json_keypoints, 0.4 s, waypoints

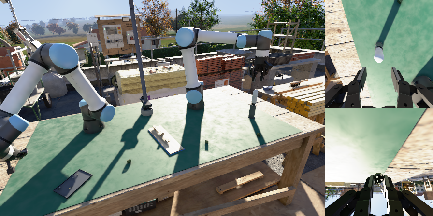R 327 -797 73, -71 -6 -70, 9 -100 -1, 19. L 411 687 300, 1 1 -100, -17 -98 -1, 51. Camera 1313 -317 676, -85 29 -43, 35 94 -5
{"right": {"points": [412.8, -789.9, 156.7, 325.5, -777.7, 73.0, 329.2, -816.9, 72.7]}, "left": {"points": [409.7, 686.3, 419.6, 404.5, 652.4, 299.3, 416.9, 722.0, 299.9]}}

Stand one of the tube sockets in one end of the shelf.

{"right": {"points": [412.0, -780.3, 157.3, 325.5, -778.7, 73.4, 328.0, -798.5, 72.9]}, "left": {"points": [416.3, 682.5, 416.2, 412.4, 656.6, 296.0, 418.9, 710.2, 296.4]}}
